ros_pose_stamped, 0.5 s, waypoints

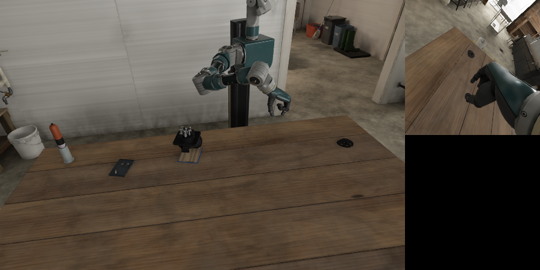R 594 -174 218, 0 0 -100, 22 98 0, 17, tips 15 24 124, 15 69 125, 7 43 74, -10 40 66, -21 39 59. Base. Camera 1383 -778 761, -79 25 -56, 34 94 -6
pose: {position: {x: 0.5935, y: -0.1741, z: 0.2177}, orientation: {x: 0.109, y: 0.994, z: 0.002, w: 0.001}}
gripper: {position: 0.0172}
thumb: {thumb_x: 0.0147, thumb_y: 0.0241, thumb_z: 0.1240}
index: {index_x: 0.0153, index_y: 0.0695, index_z: 0.1254}
middle: {middle_x: 0.0066, middle_y: 0.0432, middle_z: 0.0738}
ring: {ring_x: -0.0101, ring_y: 0.0402, ring_z: 0.0658}
little: {little_x: -0.0213, little_y: 0.0388, little_z: 0.0594}
base: {forward: 0.0000, left: 0.0000, turn_left: 0.000}

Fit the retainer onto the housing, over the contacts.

pose: {position: {x: 0.5934, y: -0.1737, z: 0.2178}, orientation: {x: 0.109, y: 0.994, z: 0.002, w: 0.001}}
gripper: {position: 0.0167}
thumb: {thumb_x: 0.0148, thumb_y: 0.0242, thumb_z: 0.1240}
index: {index_x: 0.0144, index_y: 0.0692, index_z: 0.1248}
middle: {middle_x: 0.0065, middle_y: 0.0432, middle_z: 0.0740}
ring: {ring_x: -0.0102, ring_y: 0.0396, ring_z: 0.0655}
little: {little_x: -0.0209, little_y: 0.0389, little_z: 0.0587}
base: {forward: 0.0571, left: 0.0931, turn_left: 0.271}
